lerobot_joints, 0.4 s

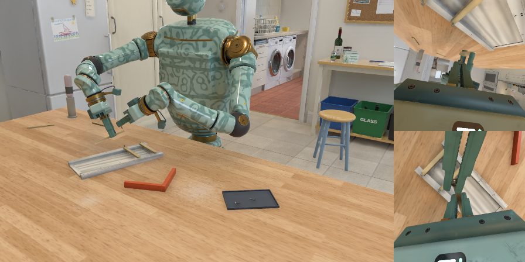R joints 85 22 -79 80 120 -89 127, 545 -27 854, -11 41 -91, 75 63 20, 11. L joints 46 22 -37 106 90 -80 -4, 520 -5 894, 21 -80 -56, 97 26 -1, 6. Torso joints 248. Base. Camera 1313 918 1286, -76 -56 -33, -59 80 1
{"right_j1.pos": 84.9, "right_j2.pos": 22.3, "right_j3.pos": -79.1, "right_j4.pos": 79.7, "right_j5.pos": 119.6, "right_j6.pos": -89.4, "right_j7.pos": 127.0, "right_grip.pos": 10, "left_j1.pos": 46.2, "left_j2.pos": 21.5, "left_j3.pos": -36.9, "left_j4.pos": 106.1, "left_j5.pos": 89.6, "left_j6.pos": -80.4, "left_j7.pos": -3.5, "left_grip.pos": 6, "t1.pos": 248.3, "forward.pos": 0.0, "left.pos": 0.0, "turn_left.pos": 0.0}

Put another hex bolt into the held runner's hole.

{"right_j1.pos": 84.9, "right_j2.pos": 22.5, "right_j3.pos": -79.1, "right_j4.pos": 79.8, "right_j5.pos": 119.7, "right_j6.pos": -89.5, "right_j7.pos": 127.0, "right_grip.pos": 0, "left_j1.pos": 46.0, "left_j2.pos": 21.5, "left_j3.pos": -36.9, "left_j4.pos": 105.7, "left_j5.pos": 89.5, "left_j6.pos": -80.3, "left_j7.pos": -3.9, "left_grip.pos": 0, "t1.pos": 248.4, "forward.pos": 0.0, "left.pos": 0.0, "turn_left.pos": 0.0}
